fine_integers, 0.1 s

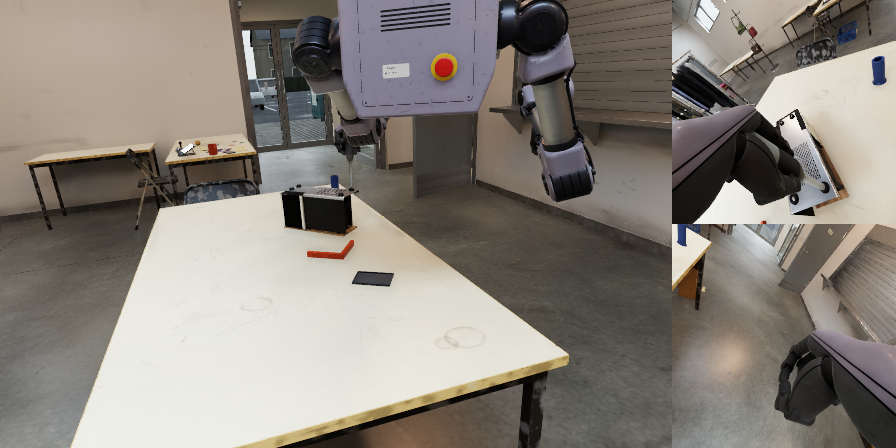R 480 -331 310, 1 0 -100, 100 0 1, 0, tips 16 41 108, 21 51 108, 5 44 69, -11 41 61, -27 38 55. L 643 309 315, -1 2 -100, -19 -98 -2, 25, tips 14 -18 124, 21 -57 127, 5 -58 125, -12 -43 56, -28 -40 50. Base. Camera -947 -61 591, 91 25 -33, 24 -97 -7
48011,-33059,30974,22184,22161,31,0,1620,4105,10757,2124,5102,10834,500,4394,6884,-1147,4085,6130,-2730,3844,5509,64266,30909,31496,-31070,2951,109,2474,1443,-1798,12423,2129,-5713,12652,500,-5833,12527,-1181,-4319,5559,-2774,-4008,5044,0,0,0

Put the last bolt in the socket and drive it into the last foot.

48032,-33063,30997,22182,22161,35,0,1654,4138,10790,2130,5079,10772,500,4394,6809,-1162,4080,6050,-2750,3820,5436,64421,31070,31495,-31092,2953,78,980,2002,-6303,10720,1830,-3024,11352,500,-4053,11564,-1165,-4314,5537,-2745,-3982,5086,2,-2,-1
